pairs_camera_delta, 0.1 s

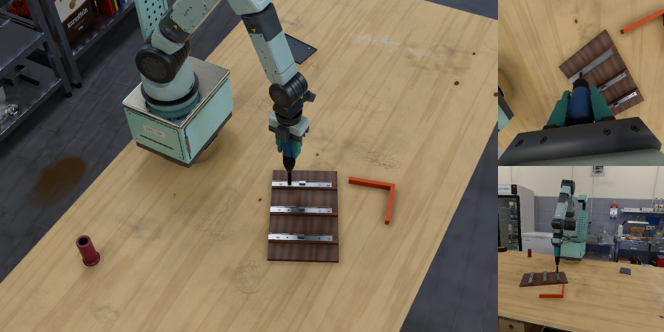R 109 -46 1712, 6 64 77, 86 36 -36, 36. Camera 1465, -6 -64 -77

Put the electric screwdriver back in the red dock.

position x=+0 y=+1 z=+2 rotation rx=-0.1 ry=+0.2 rz=-0.2 grip=-10
